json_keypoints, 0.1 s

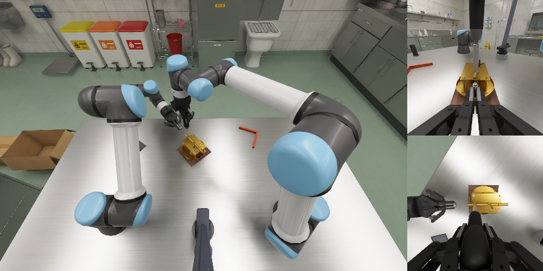R 462 82 275, 1 -1 -100, -78 -63 0, 35. L 541 141 109, -76 -62 -21, -63 78 0, 3. Camera -86 -1 856, 60 -1 -80, -2 -100 0
{"right": {"points": [461.1, 83.3, 395.0, 483.2, 99.1, 274.9, 440.8, 64.5, 275.0]}, "left": {"points": [631.9, 214.8, 134.9, 533.7, 149.7, 109.4, 548.1, 132.1, 109.3]}}

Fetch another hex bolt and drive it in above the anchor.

{"right": {"points": [460.8, 82.8, 391.1, 479.6, 96.0, 271.2, 444.6, 67.6, 271.1]}, "left": {"points": [631.9, 214.7, 135.0, 534.5, 148.6, 109.4, 547.3, 132.9, 109.3]}}
